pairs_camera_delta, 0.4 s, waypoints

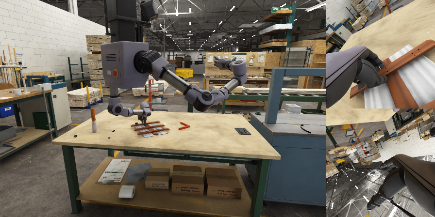R 427 -324 1224, 38 -60 71, -82 13 55, 96, tips 15 -12 123, 26 105 124, 5 106 125, -16 106 122, -40 102 103. L -183 141 1758, 5 95 30, 41 25 -88, 20, tips 15 -31 124, 22 -66 125, 5 -65 125, -12 -43 56, -28 -40 51. Base. Camera 1384, 0 -97 -26

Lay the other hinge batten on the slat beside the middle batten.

R: position x=+0 y=+0 z=+0 thumb thumb_x=+0 thumb_y=+0 thumb_z=+0 index index_x=+0 index_y=+0 index_z=+0 middle middle_x=+0 middle_y=+0 middle_z=+0 ring ring_x=+0 ring_y=+0 ring_z=+0 little little_x=+0 little_y=+0 little_z=+0 | L: position x=+1 y=+2 z=+0 rotation rx=+0.5 ry=+0.1 rz=-0.5 grip=-15 thumb thumb_x=+1 thumb_y=-11 thumb_z=-3 index index_x=+0 index_y=+5 index_z=-2 middle middle_x=+0 middle_y=+5 middle_z=-2 ring ring_x=+0 ring_y=+0 ring_z=+0 little little_x=+0 little_y=+1 little_z=+1 | base forward=+0 left=+0 turn_left=+0.0
